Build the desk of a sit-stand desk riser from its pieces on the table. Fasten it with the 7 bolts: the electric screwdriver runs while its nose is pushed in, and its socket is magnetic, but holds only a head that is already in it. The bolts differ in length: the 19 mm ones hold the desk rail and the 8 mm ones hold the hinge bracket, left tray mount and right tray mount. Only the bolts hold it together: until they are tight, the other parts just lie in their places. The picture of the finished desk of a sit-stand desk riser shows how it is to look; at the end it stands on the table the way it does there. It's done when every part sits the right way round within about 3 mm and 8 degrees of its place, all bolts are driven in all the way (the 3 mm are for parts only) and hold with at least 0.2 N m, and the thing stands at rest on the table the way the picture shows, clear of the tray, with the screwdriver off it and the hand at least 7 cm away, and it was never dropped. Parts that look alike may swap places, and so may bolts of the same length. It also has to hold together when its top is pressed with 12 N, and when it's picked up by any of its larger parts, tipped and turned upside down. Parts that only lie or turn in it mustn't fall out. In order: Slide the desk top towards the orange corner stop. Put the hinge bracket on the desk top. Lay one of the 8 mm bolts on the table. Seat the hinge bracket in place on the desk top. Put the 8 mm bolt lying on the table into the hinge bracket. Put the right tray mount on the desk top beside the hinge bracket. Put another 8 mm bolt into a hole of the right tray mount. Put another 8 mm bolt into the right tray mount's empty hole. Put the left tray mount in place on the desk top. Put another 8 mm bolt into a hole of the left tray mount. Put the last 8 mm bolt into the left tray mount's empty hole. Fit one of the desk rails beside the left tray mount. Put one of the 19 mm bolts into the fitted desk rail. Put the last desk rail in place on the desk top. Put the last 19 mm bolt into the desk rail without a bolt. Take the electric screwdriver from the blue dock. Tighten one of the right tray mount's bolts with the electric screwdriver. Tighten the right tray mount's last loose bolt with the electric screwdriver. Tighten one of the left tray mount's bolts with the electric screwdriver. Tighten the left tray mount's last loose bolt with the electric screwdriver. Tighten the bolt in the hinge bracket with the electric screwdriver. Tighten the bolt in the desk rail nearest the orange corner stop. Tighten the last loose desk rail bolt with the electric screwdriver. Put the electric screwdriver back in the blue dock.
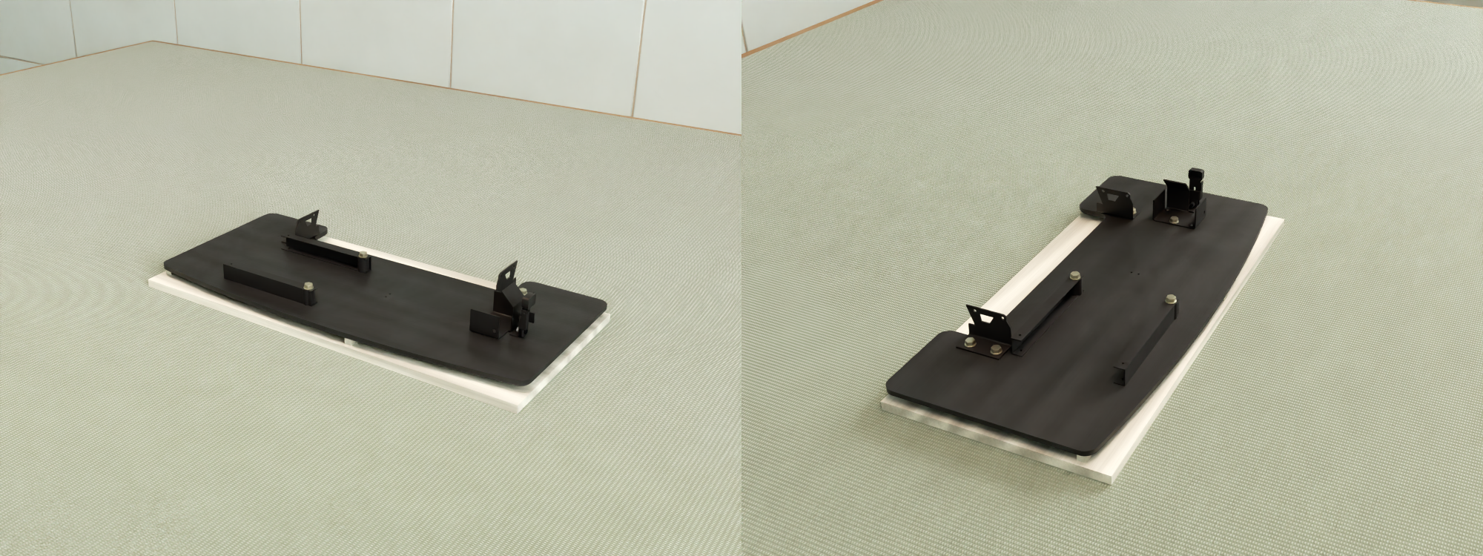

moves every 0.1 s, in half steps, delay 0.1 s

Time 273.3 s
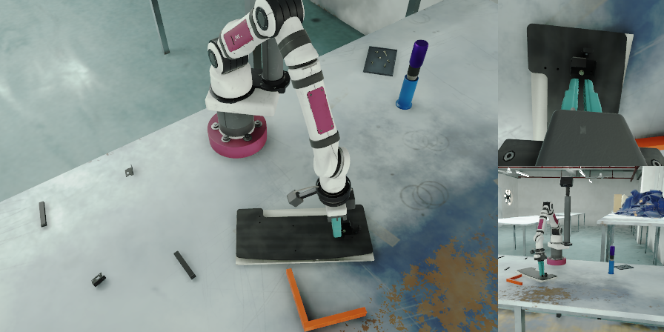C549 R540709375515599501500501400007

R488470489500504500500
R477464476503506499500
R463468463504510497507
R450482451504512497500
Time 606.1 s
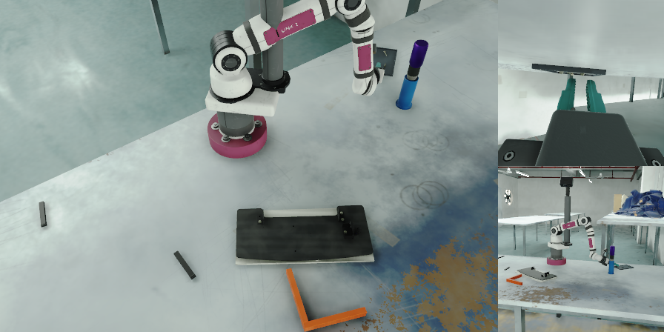C549 R592709532534539586407500537015

R502510505
R503508504
R503504504
R501502503
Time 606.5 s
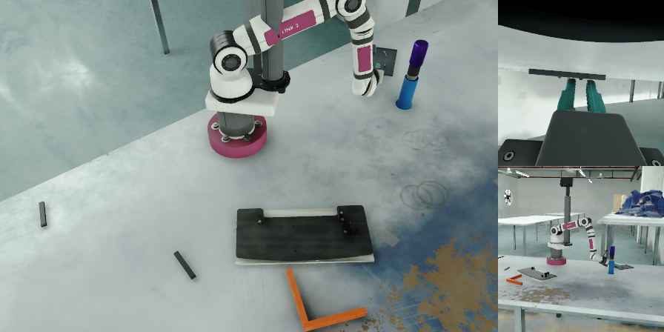C549 R593711534534538586407500537015

R502502501
R502502501
R501502503
R499504502
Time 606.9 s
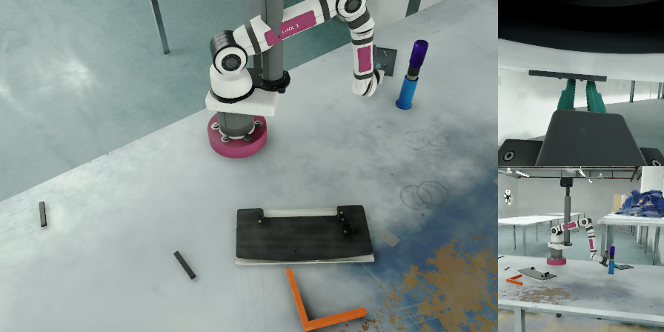C549 R593711534534538586407500537015

R499504502
R501502503
R501502503
R501504503
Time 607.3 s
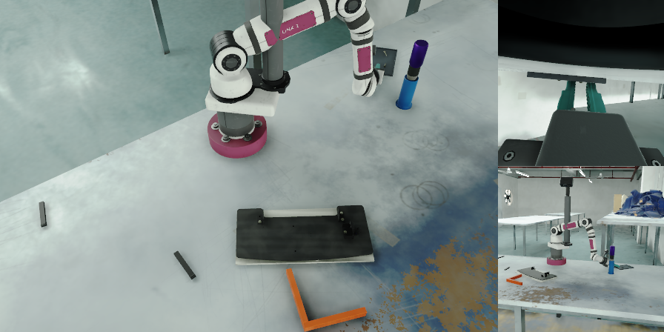C549 R593712535534538586407500537015

hold
R501504503
hold
hold
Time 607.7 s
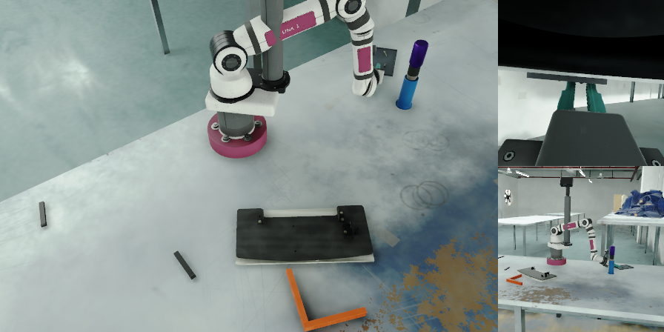C549 R593712535535538586407500537015

R498502499
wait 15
R498500499500500500500
R499500497
hold
hold
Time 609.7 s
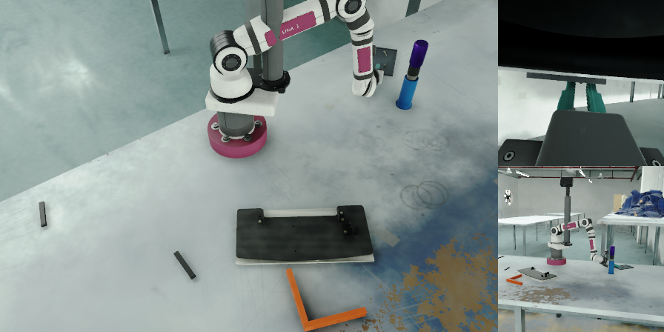C549 R593712535535538586407500537015

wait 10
R500500500500500500485
hold
hold
hold
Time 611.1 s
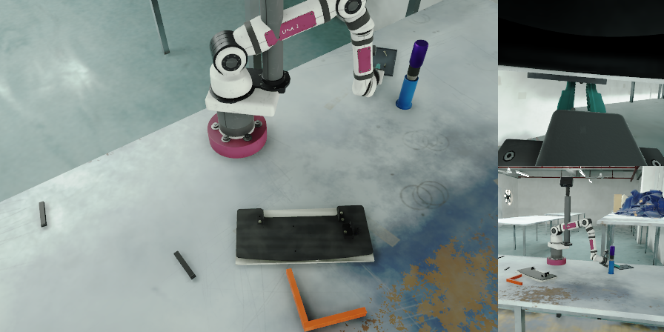C549 R593712535535538586407500537014

hold
hold
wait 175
R500494500
R498482499
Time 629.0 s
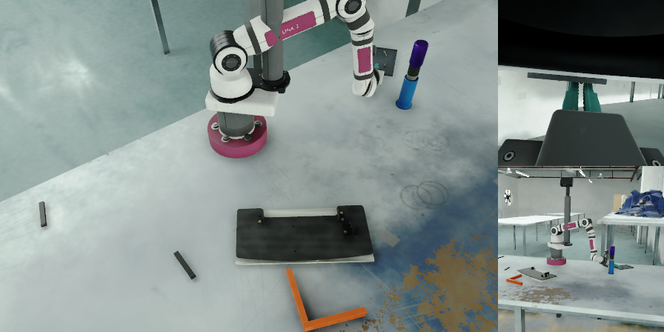C549 R593712535535538586407500537006

R497468494
R495454484
R491456463497496501500
R485470441496494500500
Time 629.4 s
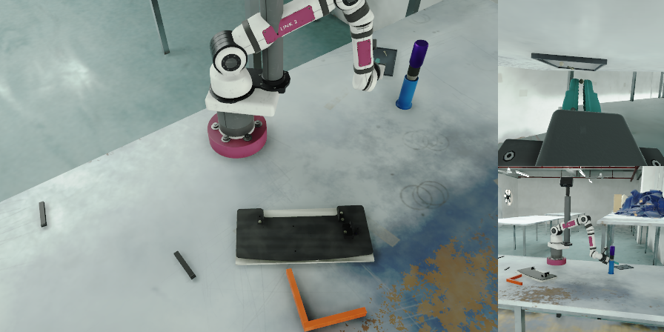C549 R592705532535539585407500537006

R476482424496494500500
R466486414496494500500
R460488408494492499500
R458490407492490498500
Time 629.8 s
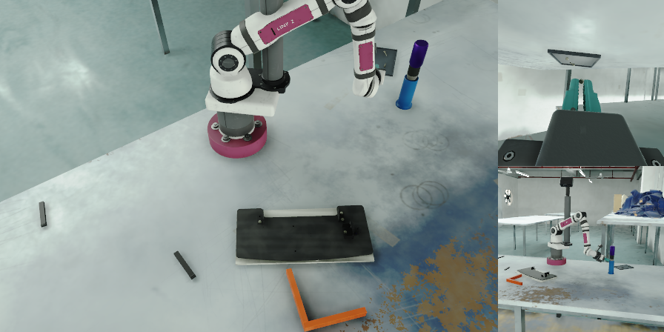C549 R587700516532541585406502534006

R460494408489490496500
R463496410485488489500
R469498409479486484500
R473502405473486478500
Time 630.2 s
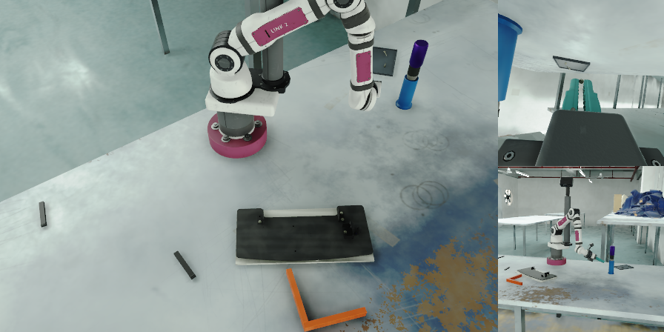C549 R578699494529548583404513526006

R474504403470486476500
R471502401469484478500
R467502399468482480500
R466504401468482480500
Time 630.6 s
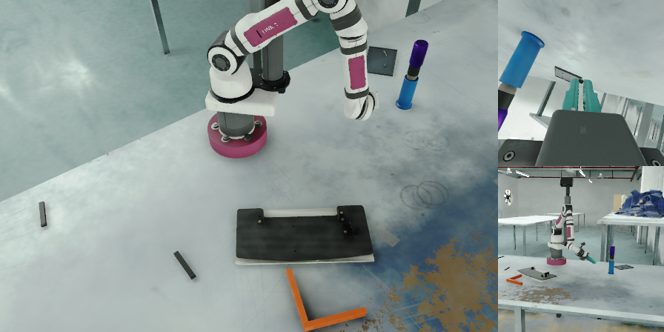C549 R572699474529560574406533511006

R462506401468482480500
R455506401467482481500
R449506403466482483500
R444506404465480485500
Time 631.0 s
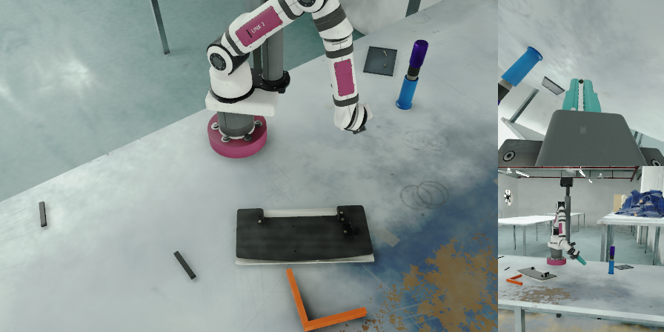C549 R563700453531571563412546491006

R441504405464480487500
R439502404465480489500
R437502405465478492500
R433504407464478494500
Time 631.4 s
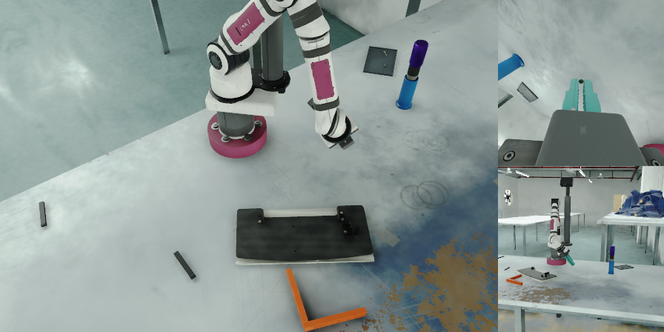C549 R552700436531580551418550471006

R430504412464478496500
R427504418465476497500
R422504422466476499500
R418504422465476501500
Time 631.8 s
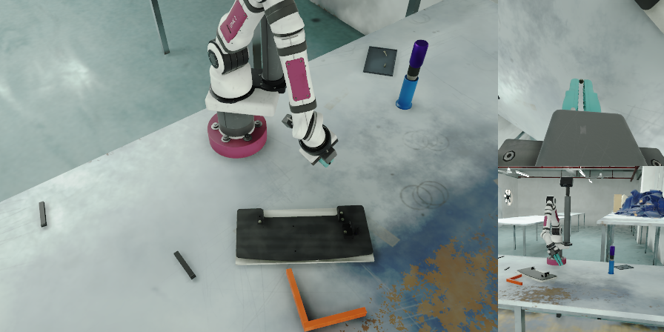C549 R538700418528589535427544447006

R413504426467476502500
R408502430468476505500
R407502434468476507500
R407502436469474510500
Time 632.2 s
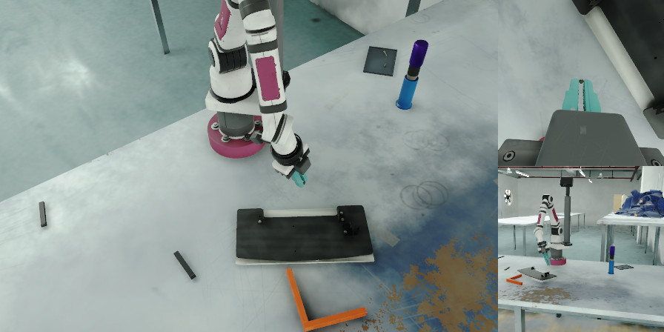C549 R520700403524595518438529427006

R409502442471474511500
R410500447471476511500
R421500458474478513500
R437500469481482513500
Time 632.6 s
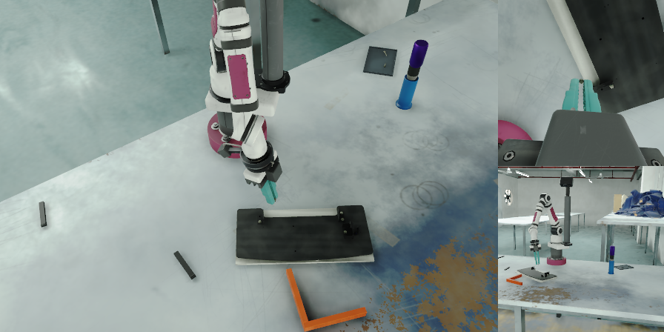C549 R500700391516599500452508413006

R458504481488488509500
R476512489493494505500
R490522494
R497530498
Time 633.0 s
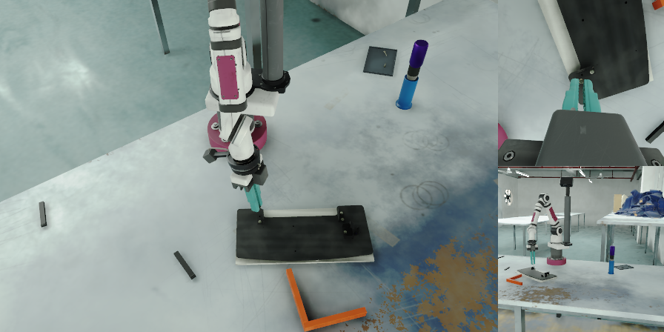C549 R494703389512599495457501410006

R500528500
R503520499
R501510498
R500504500
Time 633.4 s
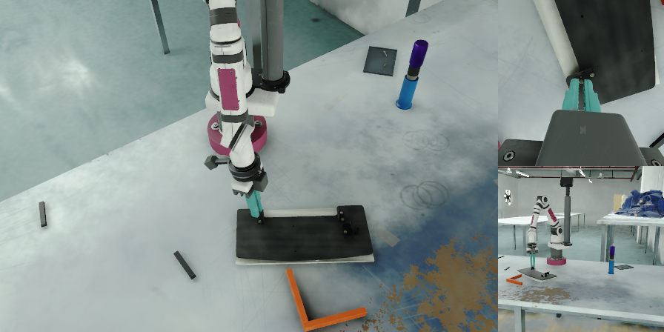C549 R494707388511599495457501410006

hold
hold
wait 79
R502502501503498504500
R503504502506498510500
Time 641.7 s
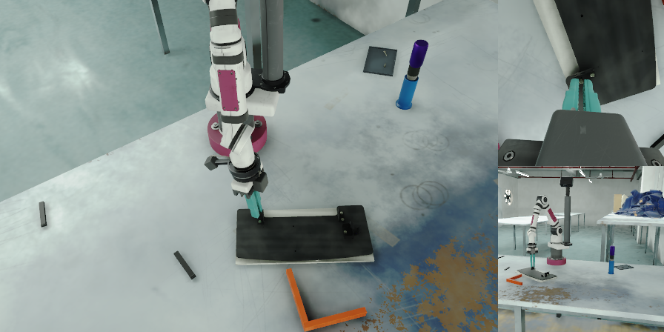C549 R494707388512599495457501410006

R503506499507498513500
R499504497503498511500
hold
hold
